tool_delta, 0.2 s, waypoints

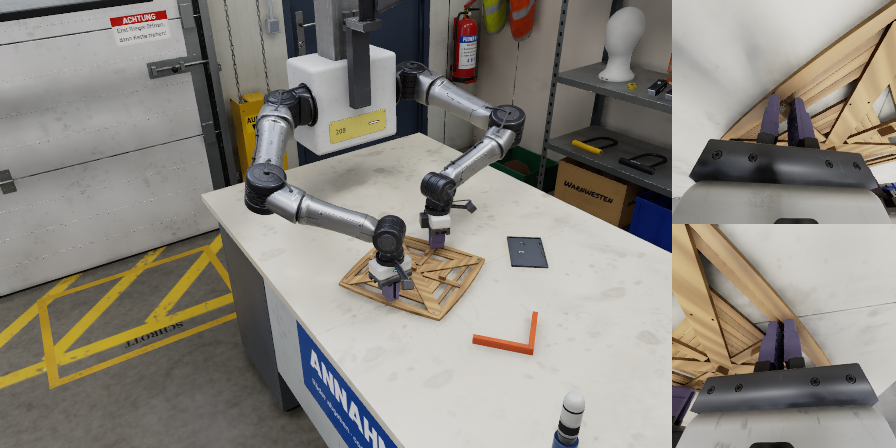R 84 868 1120, 0 100 0, -87 0 -49, 6. L 234 865 1342, 0 100 0, 5 0 -100, 14. Base. Camera 896, -3 51 86, 100 6 0

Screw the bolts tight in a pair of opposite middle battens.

R500500501500500557497 L500500500500500473492 B500500500
